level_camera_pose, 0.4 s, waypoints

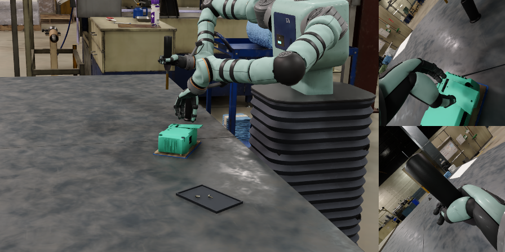R -99 340 2107, -50 -3 -86, -86 3 50, 0, tips 12 50 96, 18 37 102, 3 26 98. L 5 470 1762, -1 100 0, 70 1 -72, 39, tips 12 -14 104, 20 -66 106, 5 -66 105. Base. Camera 566, 1 27 96, 100 -3 0
R475585777450497414414503550000t500500500i500500500m500500500 L501617690499600500570501428039t500500500i500500500m500500500 B500500500

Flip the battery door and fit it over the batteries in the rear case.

Rt501511493i497489494m499498498 L504620690498600500593502464055t500510500i500491500m500492500
